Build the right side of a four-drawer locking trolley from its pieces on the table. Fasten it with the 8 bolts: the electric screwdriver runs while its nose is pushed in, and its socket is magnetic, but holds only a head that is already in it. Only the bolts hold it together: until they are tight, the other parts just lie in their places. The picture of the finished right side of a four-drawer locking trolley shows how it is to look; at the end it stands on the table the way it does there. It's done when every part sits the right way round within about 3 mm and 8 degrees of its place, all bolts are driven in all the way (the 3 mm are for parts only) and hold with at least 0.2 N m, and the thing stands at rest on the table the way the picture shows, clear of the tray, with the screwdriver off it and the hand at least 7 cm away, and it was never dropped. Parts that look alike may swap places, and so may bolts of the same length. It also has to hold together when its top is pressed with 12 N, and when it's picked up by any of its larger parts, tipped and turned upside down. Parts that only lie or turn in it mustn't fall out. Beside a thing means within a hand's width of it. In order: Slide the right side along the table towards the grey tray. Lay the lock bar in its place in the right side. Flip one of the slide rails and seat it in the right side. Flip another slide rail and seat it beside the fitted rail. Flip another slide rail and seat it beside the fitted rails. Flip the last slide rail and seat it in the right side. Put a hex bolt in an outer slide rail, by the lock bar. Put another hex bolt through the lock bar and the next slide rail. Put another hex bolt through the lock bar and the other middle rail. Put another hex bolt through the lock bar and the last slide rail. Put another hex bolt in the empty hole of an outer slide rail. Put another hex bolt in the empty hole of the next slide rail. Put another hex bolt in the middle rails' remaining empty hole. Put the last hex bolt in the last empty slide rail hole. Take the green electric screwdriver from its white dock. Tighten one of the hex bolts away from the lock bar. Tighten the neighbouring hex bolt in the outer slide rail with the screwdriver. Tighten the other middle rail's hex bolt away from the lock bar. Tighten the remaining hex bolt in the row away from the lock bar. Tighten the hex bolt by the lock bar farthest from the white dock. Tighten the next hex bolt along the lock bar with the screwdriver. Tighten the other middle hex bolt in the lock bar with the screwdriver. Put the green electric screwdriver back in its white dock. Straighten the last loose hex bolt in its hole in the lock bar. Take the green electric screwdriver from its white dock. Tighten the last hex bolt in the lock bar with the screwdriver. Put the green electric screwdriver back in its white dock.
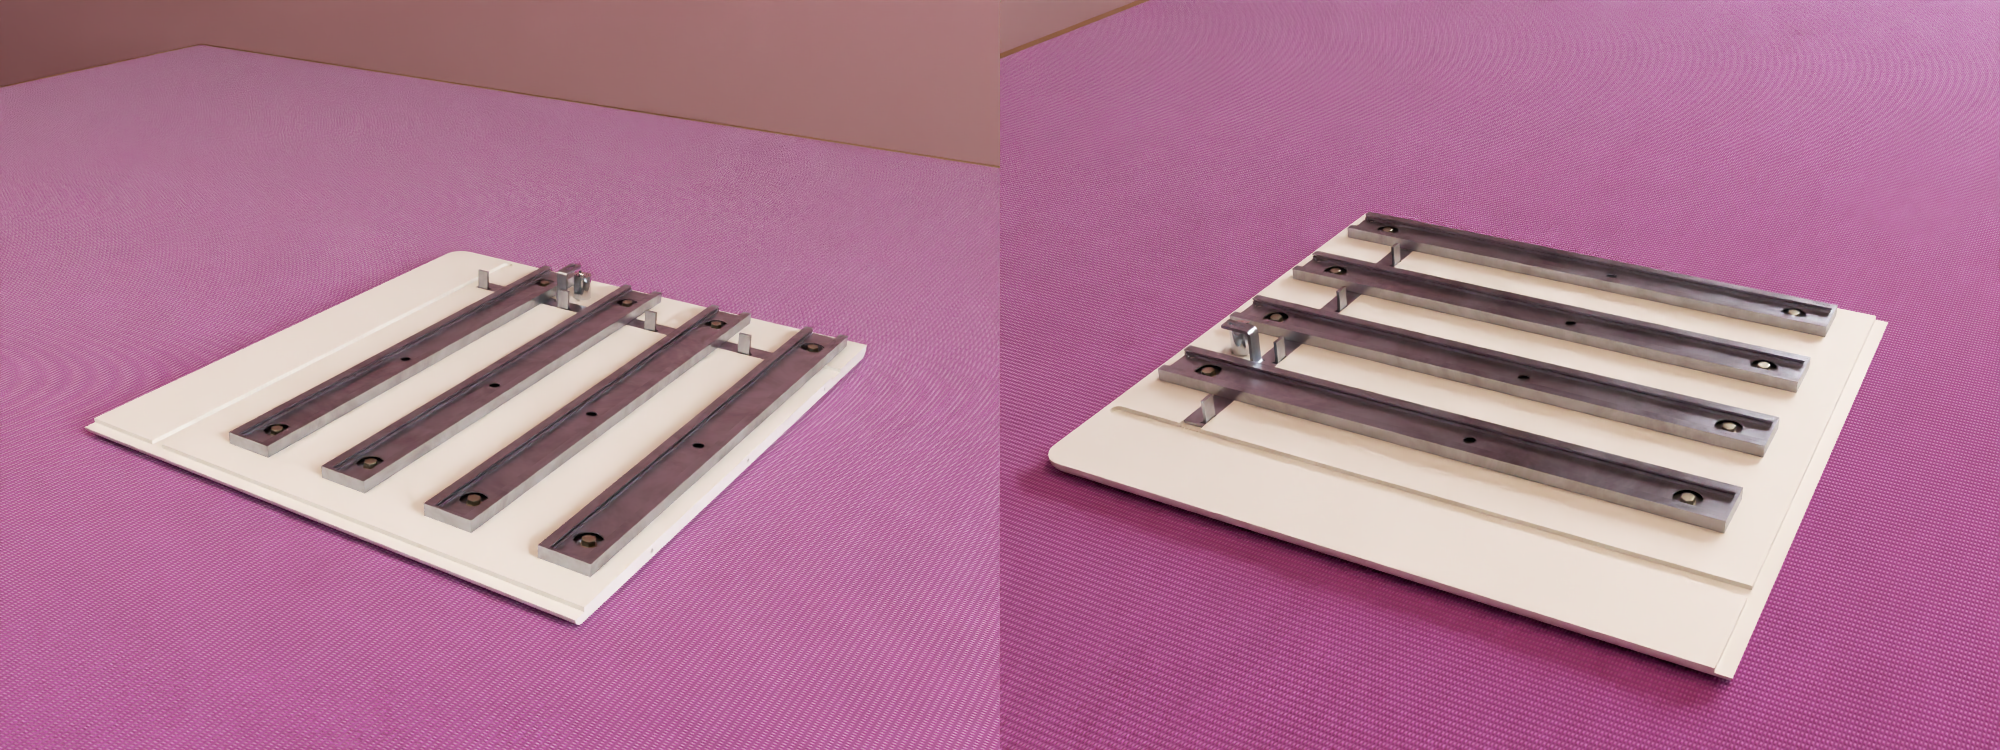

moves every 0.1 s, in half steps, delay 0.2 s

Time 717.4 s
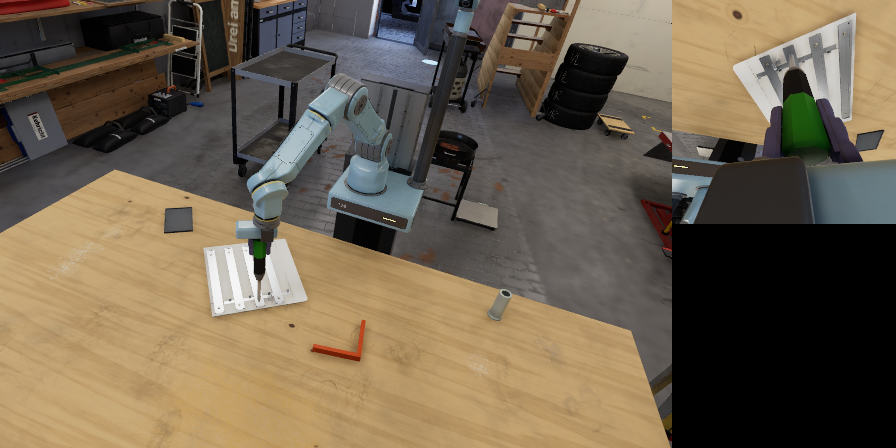C536 R471689466500600499402500482032e515594520

R499508502
R500508500
R500512500
R498510501
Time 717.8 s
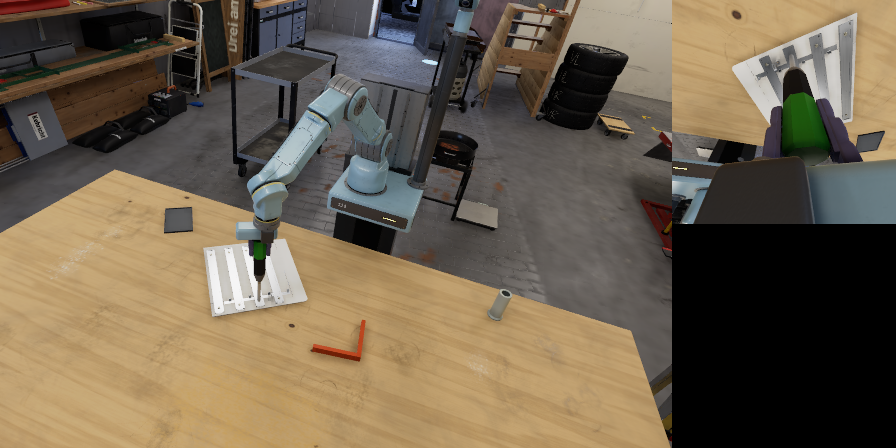C536 R471690466500600499402500482032e515595520

R500510500
R500510500
R502508501
R501508502
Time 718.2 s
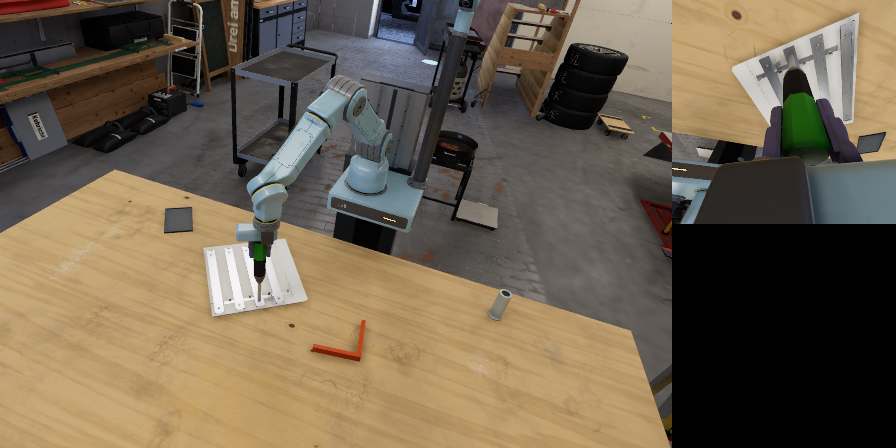C536 R471691466500600499402500482032e514595519

hold
R499508502
R498508501
hold
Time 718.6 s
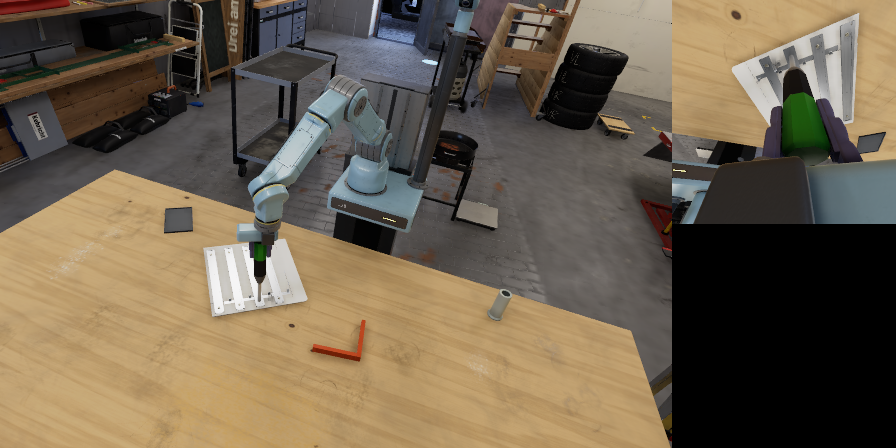C536 R471691466500600499402499482032e514595520

R498506499
hold
R500506500
hold
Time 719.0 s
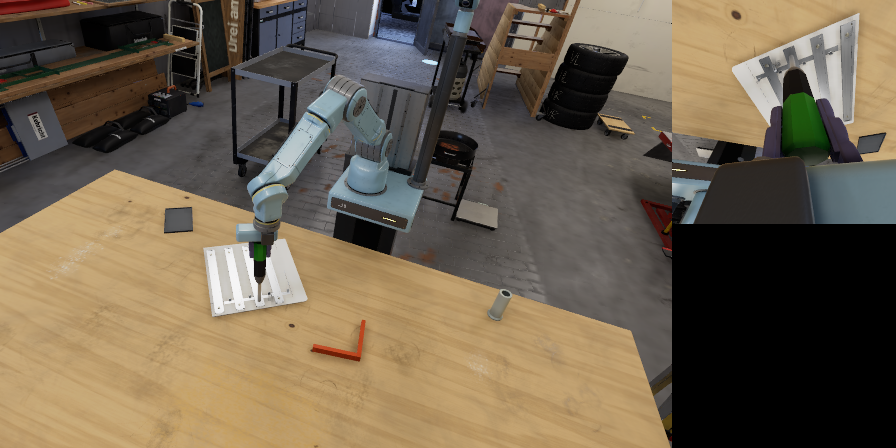C536 R471691466500600499402500482032e514595519

hold
hold
hold
hold
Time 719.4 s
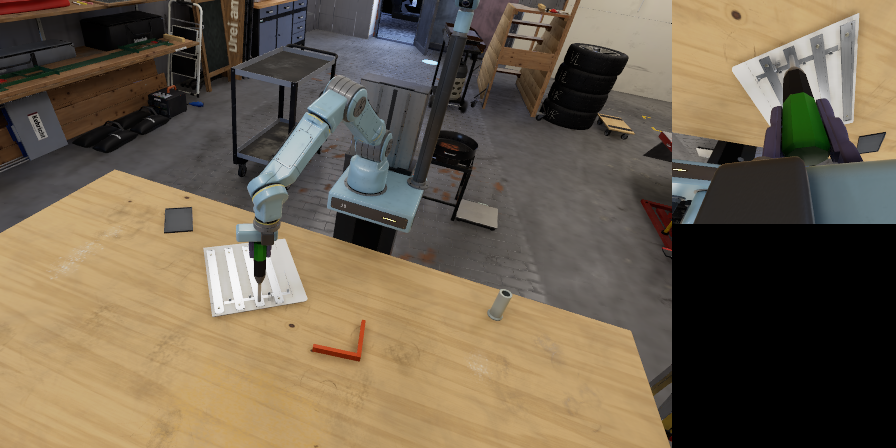C536 R471691466500600499402500482032e514595519

hold
hold
hold
hold
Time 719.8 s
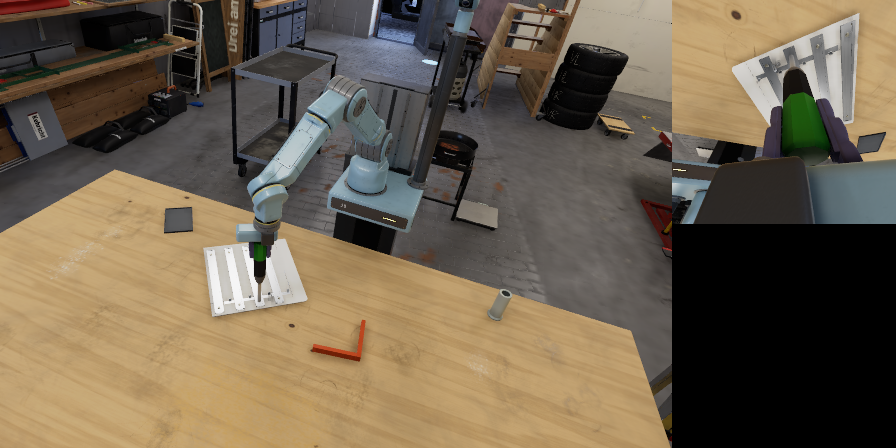C536 R471691466500600499402500482032e514595519

R500508500
hold
R502508501
hold
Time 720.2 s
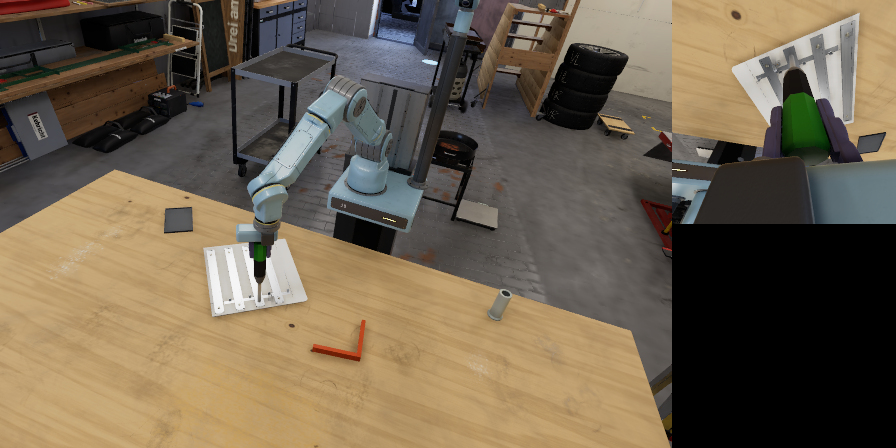C536 R471692466500600499402500482032e514596519

R499506502
hold
hold
hold
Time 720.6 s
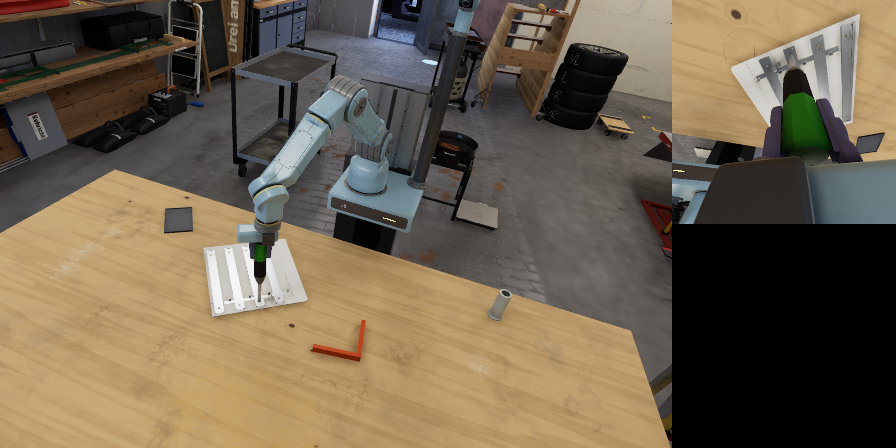C536 R471692466500600499402499482032e514595519

hold
hold
hold
hold
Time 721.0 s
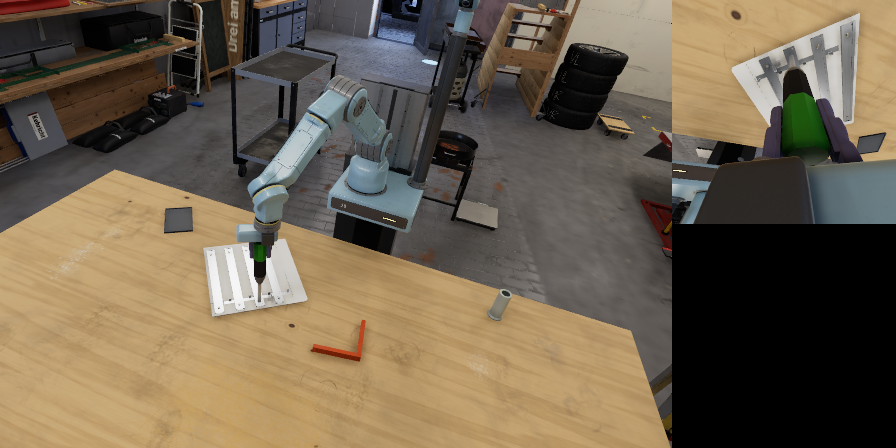C536 R471692466500600499402500482032e514595519

hold
hold
hold
hold
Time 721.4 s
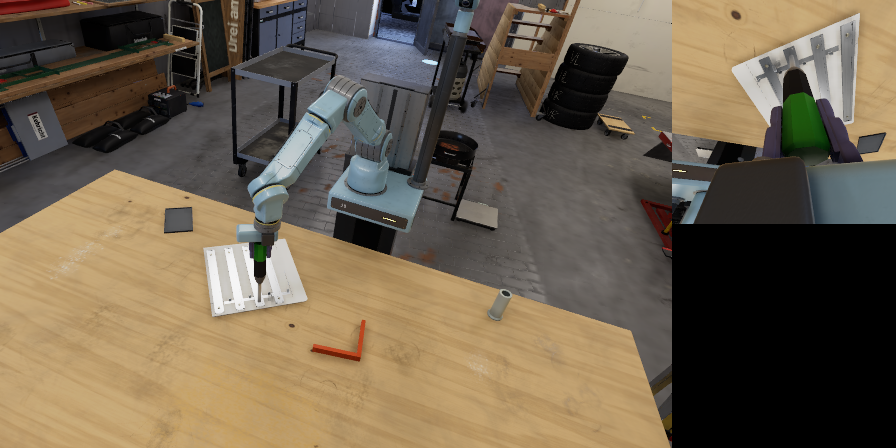C536 R471692466500600499402500482032e514595519

hold
hold
hold
hold
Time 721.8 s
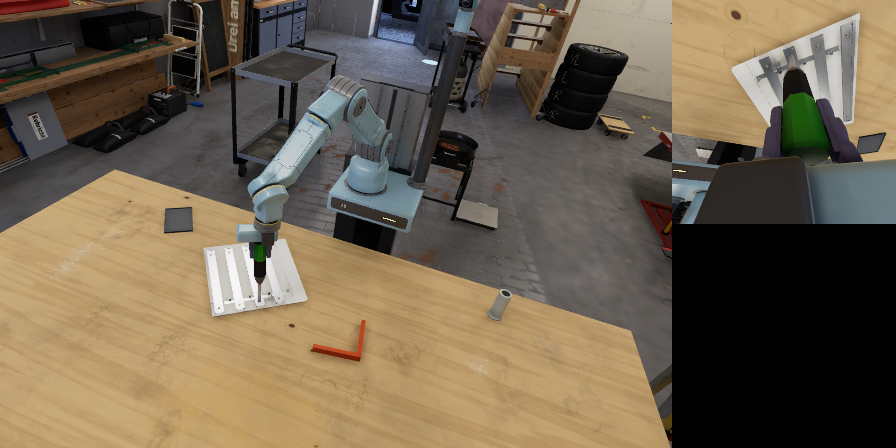C536 R471692466500600499402500482032e514595519

hold
hold
hold
hold
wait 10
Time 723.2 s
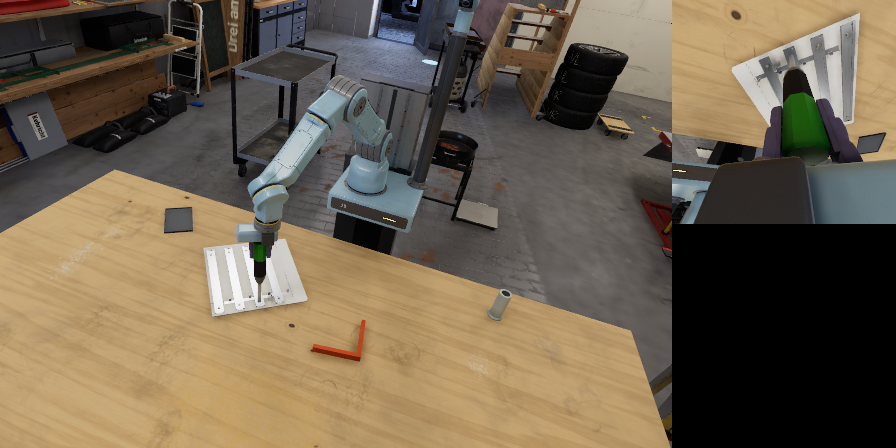C536 R471692466500600499402500482032e514595519

hold
hold
hold
hold
hold
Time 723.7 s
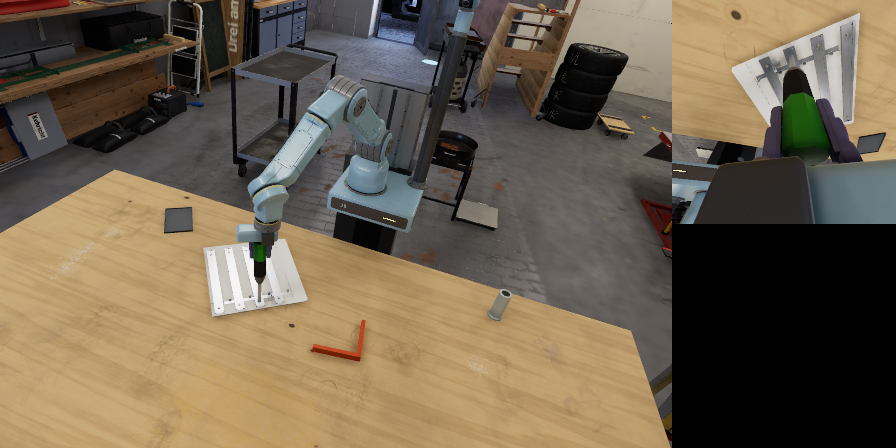C536 R471692466500600499402500482032e514595519

hold
hold
hold
hold
hold
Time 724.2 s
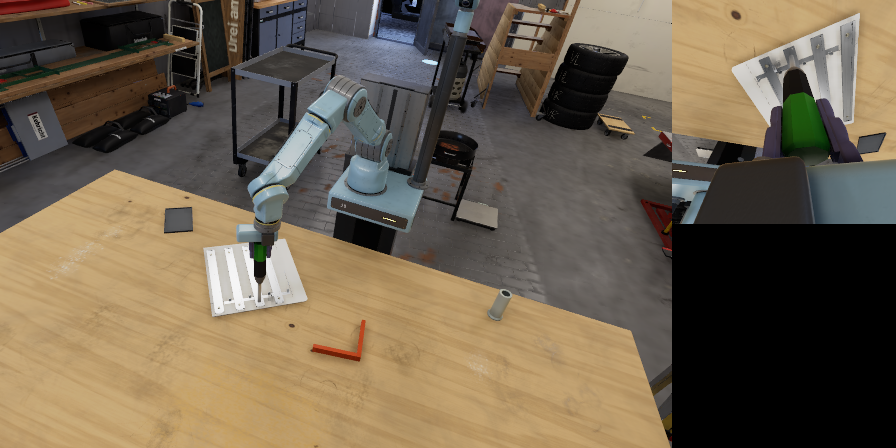C536 R471692466500600499402500482032e514595519

hold
hold
hold
hold
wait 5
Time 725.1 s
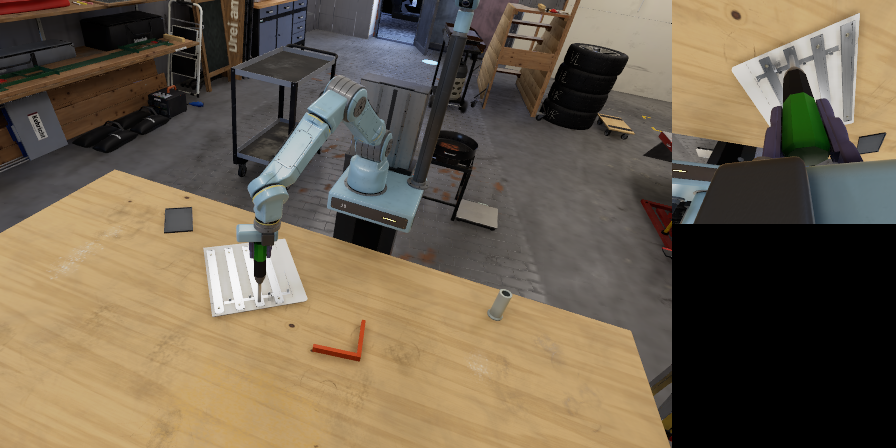C536 R471692466500600499402500482032e514595519

hold
hold
hold
hold
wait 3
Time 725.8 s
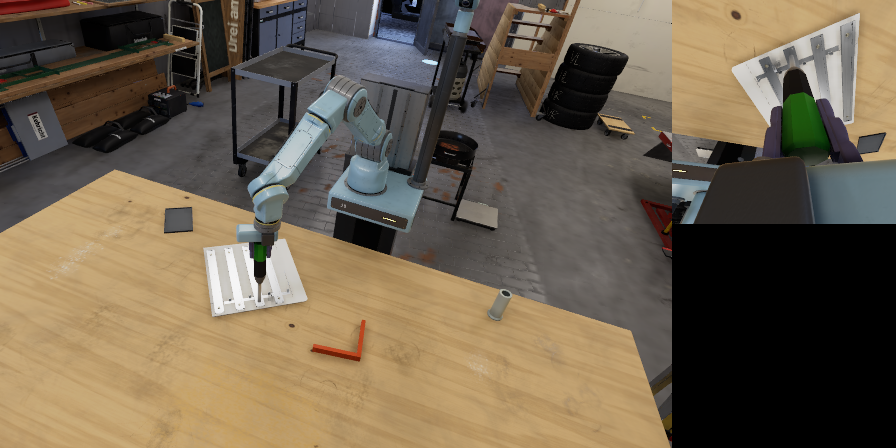C536 R471692466500600499402500482032e514595519

hold
hold
hold
hold
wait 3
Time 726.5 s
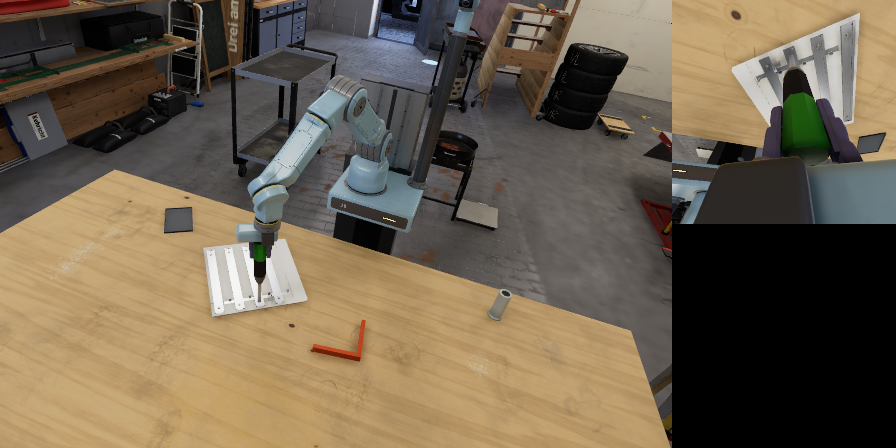C536 R471692466500600499402500482032e514595519

hold
hold
hold
hold
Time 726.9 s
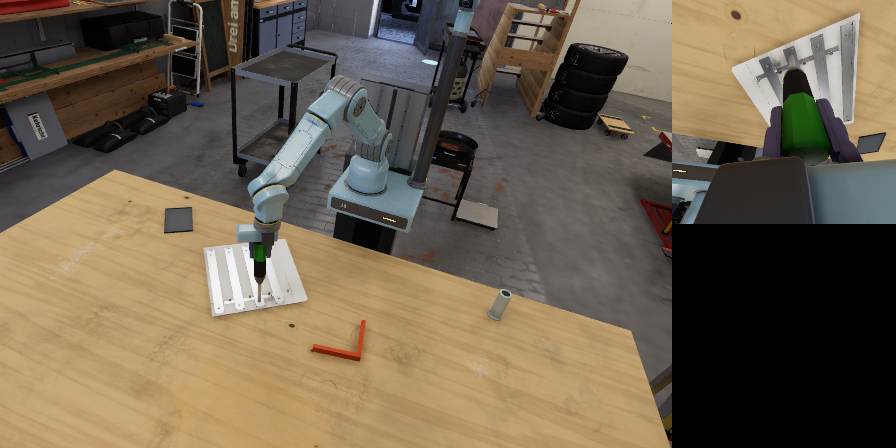C536 R471692466500600499402500482032e514595519

hold
hold
hold
hold
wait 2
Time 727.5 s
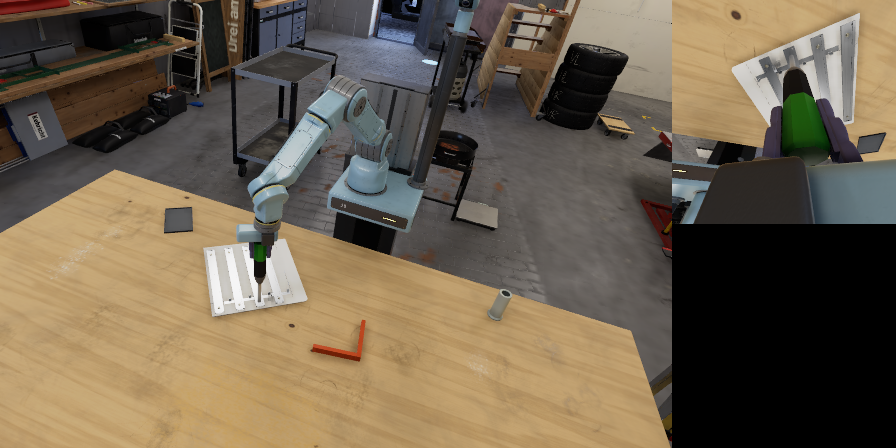C536 R471692466500600499402500482032e514595519

hold
hold
hold
hold
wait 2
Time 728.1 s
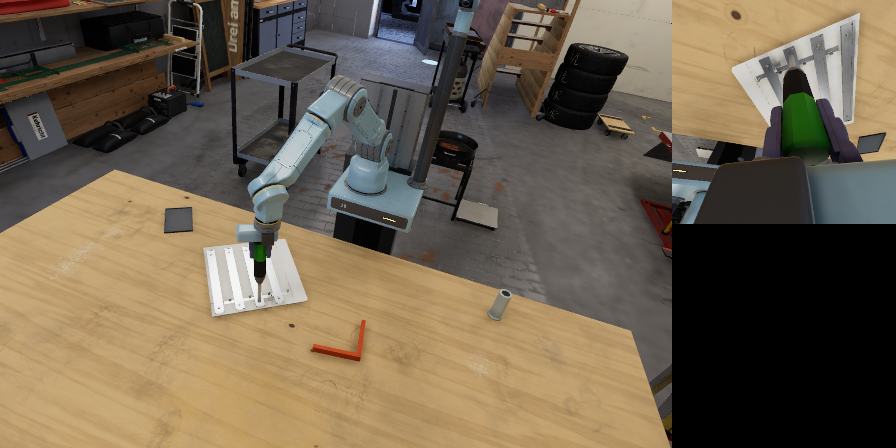C536 R471692466500600499402500482032e514595519

hold
R500500500
R499488502
R501482498
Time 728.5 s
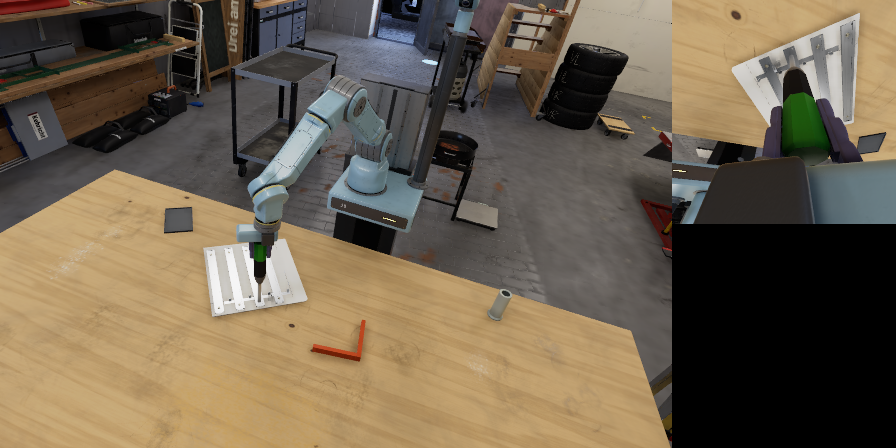C536 R471692466500600499402500482032e514595519

R505474491
R515478475
R523494461
R524500457
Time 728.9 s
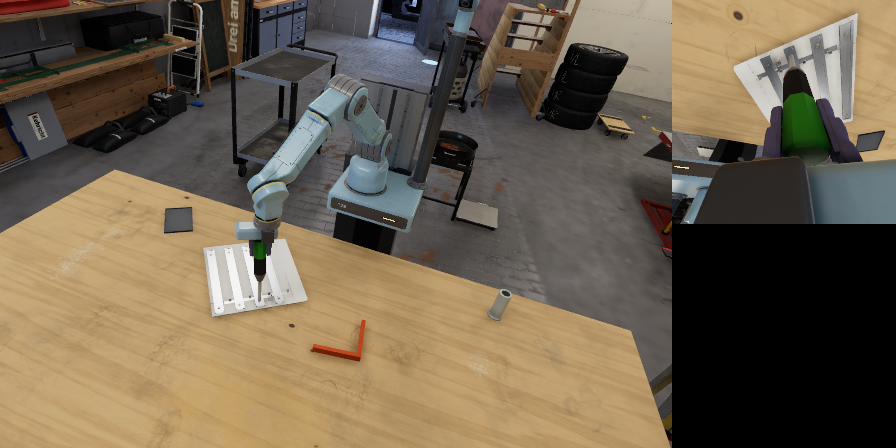C536 R472688464500600499402500482032e516595519

R521500462
R513498477
R505498489
hold
